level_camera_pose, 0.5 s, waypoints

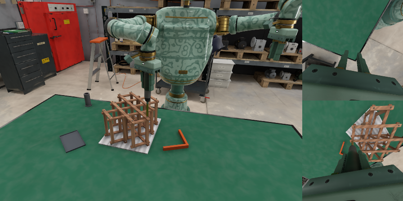R -10 297 692, 2 100 2, -72 0 69, 34. L 556 182 785, 0 100 0, 3 0 100, 26. Base. Camera 628, 1 47 88, 100 -2 0
R498574423502600502428500569034 L639545446500600500503500600026 B500500500

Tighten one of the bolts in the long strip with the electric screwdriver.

R498573423502600502424500565024
